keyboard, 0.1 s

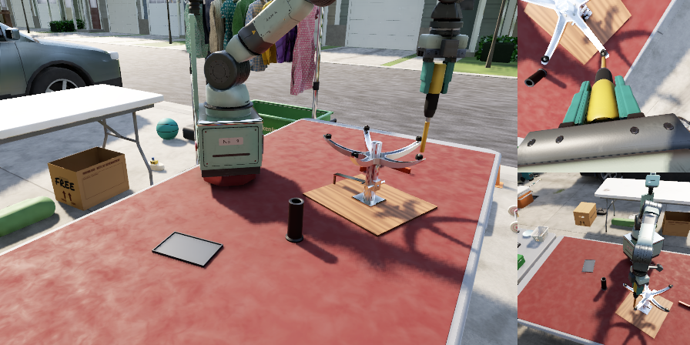R 431 166 918, 0 100 0, 100 0 2, 34. Camera 548, 0 40 92, 100 -1 0

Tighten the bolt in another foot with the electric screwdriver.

> f1 w2 x34
